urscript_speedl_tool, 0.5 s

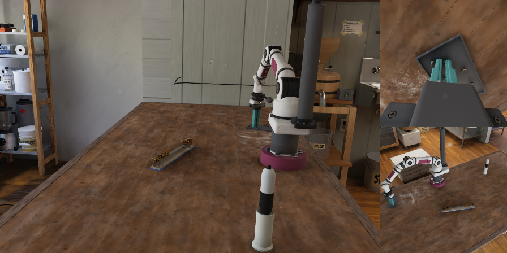R 358 455 1810, -2 100 3, 86 0 51, 6. Camera 470, 1 25 97, 100 -2 0

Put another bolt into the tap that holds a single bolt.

speedl(in_tool([-0.002, -0.013, -0.022, 0.00, -0.01, 0.01]), a=5)
rq_move(244)
